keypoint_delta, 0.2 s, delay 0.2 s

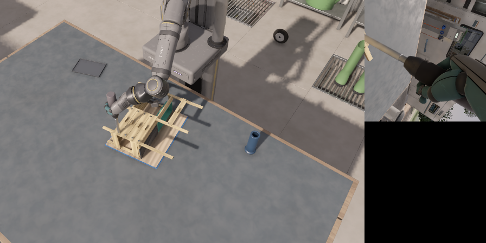R -254 882 719, -66 50 56, -61 10 -79, 0, tips 13 40 103, 17 47 103, 4 29 98. Base. Camera 1138, 1 81 59, 100 -1 0

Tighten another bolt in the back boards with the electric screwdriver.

R500505500502498505497499498t505514494i500489495m500497498 B500500500
